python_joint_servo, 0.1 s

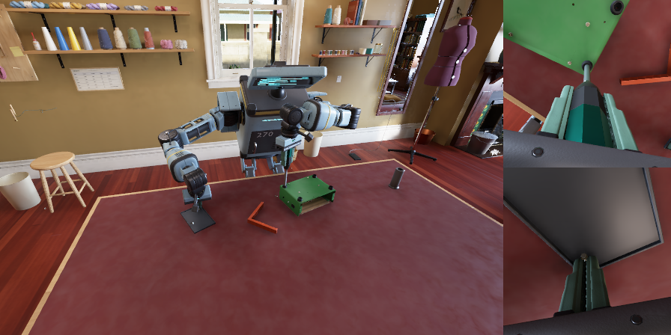R joints 93 66 -71 92 -94 105 19, 434 -452 18, -37 -4 -93, 11 -99 0, 2. L joints 130 3 -81 85 -82 100 -68, 468 -57 217, -1 0 -100, 48 -88 -1, 31. Torso joints 344. Base. Camera 1260 -399 688, -84 20 -51, 23 97 0
right.servo_j([1.631, 1.149, -1.233, 1.605, -1.647, 1.834, 0.331])
right.gripper.move(0.002)
left.servo_j([2.264, 0.048, -1.417, 1.480, -1.432, 1.744, -1.191])
left.gripper.move(0.031)
torso.move(0.344)
base.move(0.000, 0.000, 0.000)

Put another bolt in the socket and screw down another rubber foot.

right.servo_j([1.631, 1.148, -1.233, 1.604, -1.647, 1.834, 0.331])
right.gripper.move(0.004)
left.servo_j([2.259, 0.049, -1.421, 1.484, -1.438, 1.739, -1.190])
left.gripper.move(0.015)
